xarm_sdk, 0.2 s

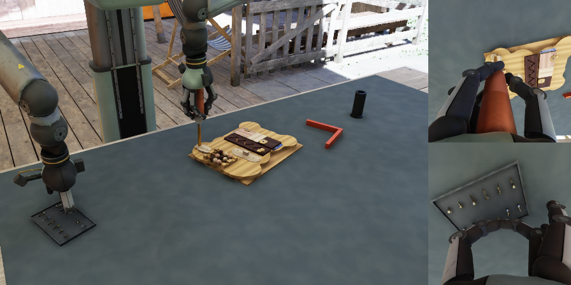R 491 -375 21, -8 0 -100, -100 0 8, 0, tips 0 -8 128, 23 86 141, 0 5 130, -23 86 141. L 408 62 146, 1 5 -100, 0 100 5, 27, tips 0 16 144, 23 -1 146, 0 -28 146, -23 -2 146. Base. Camera 1332 -454 644, -74 45 -50, 52 85 0
right.set_servo_cartesian([491.3, -374.8, 21.3, 175.2, -0.2, -90.1])
right.set_gripper_position(0)
right.move_thumb(0.0, -7.5, 128.4)
right.move_index(23.0, 85.7, 141.0)
right.move_middle(0.0, 5.5, 130.3)
right.move_ring(-23.0, 85.5, 141.0)
left.set_servo_cartesian([407.8, 61.9, 145.8, 176.9, 0.7, -179.9])
left.set_gripper_position(181)
left.move_thumb(0.0, 16.4, 144.2)
left.move_index(23.0, -1.0, 146.2)
left.move_middle(0.0, -28.2, 146.4)
left.move_ring(-23.0, -1.8, 146.2)
base.move(0.0, 0.0, 0.0)

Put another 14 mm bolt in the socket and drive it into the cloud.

right.set_servo_cartesian([491.3, -374.9, 21.2, 175.2, -0.2, -90.1])
right.set_gripper_position(4)
right.move_thumb(0.0, -5.4, 126.5)
right.move_index(23.0, 85.6, 141.1)
right.move_middle(0.0, 1.8, 128.9)
right.move_ring(-23.0, 85.6, 140.9)
left.set_servo_cartesian([407.1, 61.8, 143.7, 177.3, 0.5, -179.9])
left.set_gripper_position(81)
left.move_thumb(0.0, -2.1, 135.9)
left.move_index(23.0, -1.0, 145.8)
left.move_middle(0.0, -3.5, 137.3)
left.move_ring(-23.0, -0.6, 145.2)
